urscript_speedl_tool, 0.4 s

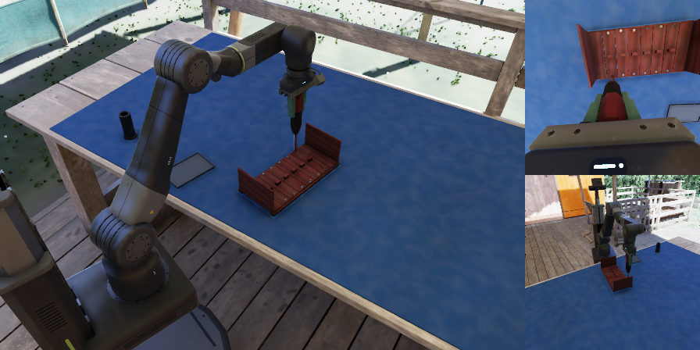R 92 778 1123, 0 100 -1, -71 -1 -71, 34. Base. Camera 958, -1 68 73, 100 2 0

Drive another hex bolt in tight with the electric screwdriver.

speedl(in_tool([0.000, 0.000, 0.002, 0.00, 0.00, 0.00]), a=5)
rq_move(255)
set_base([0.000, 0.000, 0.000])
